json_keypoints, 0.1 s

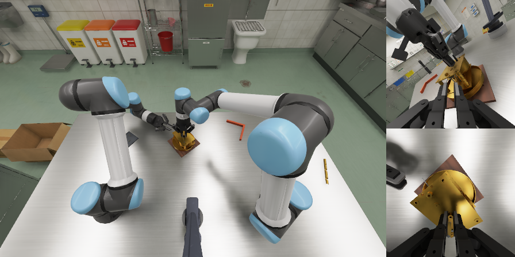R 428 46 112, -12 2 -99, -3 -100 -2, 9. L 503 148 82, -51 -86 -4, -68 43 -60, 12. Camera -86 -1 856, 60 -1 -80, -2 -100 0
{"right": {"points": [442.4, 43.7, 231.1, 428.5, 60.9, 112.2, 427.8, 31.8, 111.7]}, "left": {"points": [564.6, 251.4, 87.0, 492.3, 155.4, 72.8, 513.9, 141.6, 92.0]}}

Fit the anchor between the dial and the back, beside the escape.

{"right": {"points": [442.5, 43.5, 229.1, 428.2, 56.1, 110.2, 427.6, 36.1, 109.8]}, "left": {"points": [579.7, 241.4, 81.6, 498.2, 152.5, 71.1, 521.2, 135.4, 85.4]}}
